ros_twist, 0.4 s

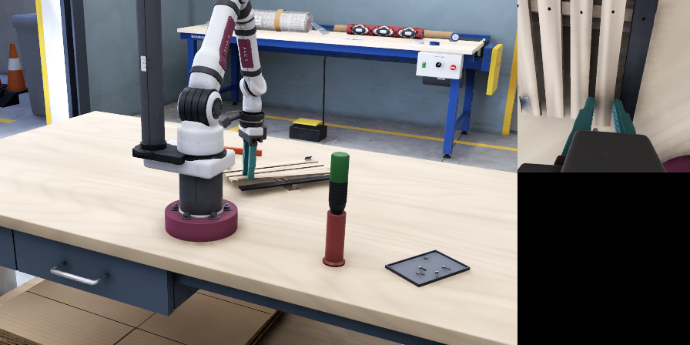R 289 25 43, -3 3 -100, -65 -76 0, 25. Camera -1171 -719 600, 85 42 -32, 44 -90 2

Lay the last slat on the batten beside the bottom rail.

twist: {linear: {x: 0.000, y: 0.000, z: -0.007}, angular: {x: 0.00, y: 0.00, z: 0.00}}
gripper: {position: 0.000}
